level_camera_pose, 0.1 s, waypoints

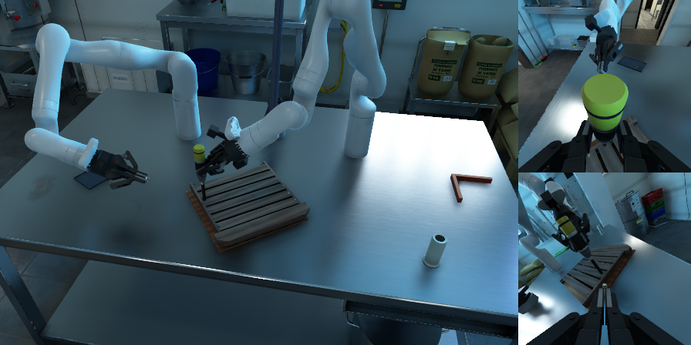R -360 782 989, 94 30 -18, -31 49 -82, 2. L -161 737 980, -81 58 6, 7 0 100, 31. Camera 914, 0 61 79, 100 0 0
R410695497594530482469549418002 L460684495419558506507500600031

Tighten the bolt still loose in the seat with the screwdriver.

R416695494596521482477524406000 L460684495419559507508500600000
